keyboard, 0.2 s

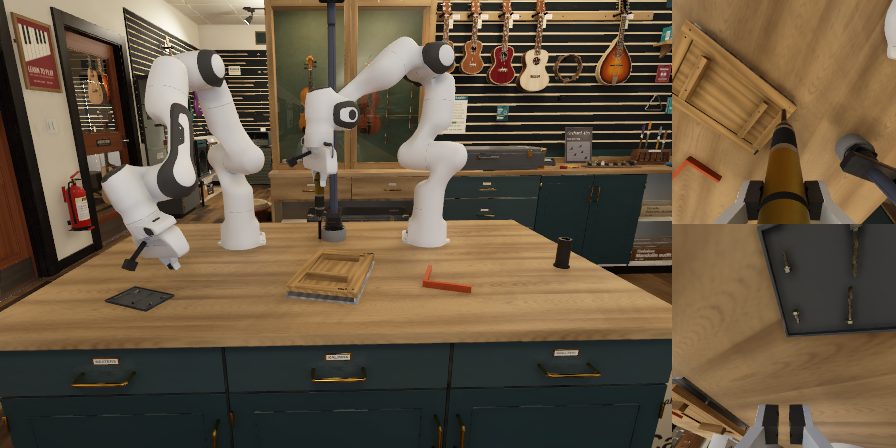R -451 378 977, 35 93 14, -79 21 57, 8. L -54 187 1216, -2 100 -1, -42 0 91, 31. Camera 463, 0 26 97, 100 1 0

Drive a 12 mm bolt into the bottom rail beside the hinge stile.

R> a35 f9 s16 k5 q6 j9 L> d8 f13 w6 x31
